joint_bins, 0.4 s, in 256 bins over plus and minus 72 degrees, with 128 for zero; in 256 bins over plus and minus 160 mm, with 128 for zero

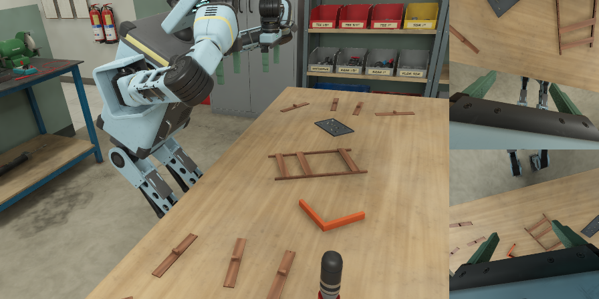R joints 133 26 -60 117 -62 115 -80, 351 -101 341, 0 0 -100, 0 100 0, 110. L joints 126 43 -61 122 112 -115 84, 387 192 296, 0 0 -100, 0 -100 0, 110. Torso joints 355. Base. Camera 854 -1111 674, -42 78 -47, 90 44 -7

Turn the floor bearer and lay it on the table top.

129 134 124 131 128 125 127 255 128 128 128 128 128 128 128 255 129 128 128 128
